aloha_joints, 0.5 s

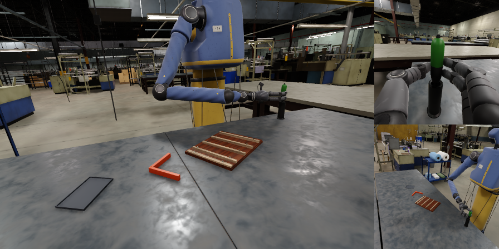R joints 19 32 -71 112 -4 3 118, 496 234 161, 25 97 -2, 97 -25 -1, 23, tips 0 -23 176, 15 22 177, -15 22 177. Torso joints 842. Base. Camera 1408 -690 374, -91 27 -31, 30 95 -6
[0.340, 0.561, -1.247, 1.957, -0.061, 0.058, 2.067, 0.15, 0.000, -0.023, 0.176, 0.015, 0.022, 0.177, -0.015, 0.022, 0.177, 0.842, 0.000, 0.000, 0.000]

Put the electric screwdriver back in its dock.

[0.332, 0.555, -1.249, 1.934, -0.059, 0.077, 2.056, 0.05, 0.000, 0.001, 0.166, 0.015, 0.003, 0.170, -0.015, 0.003, 0.170, 0.843, 0.000, 0.000, 0.000]
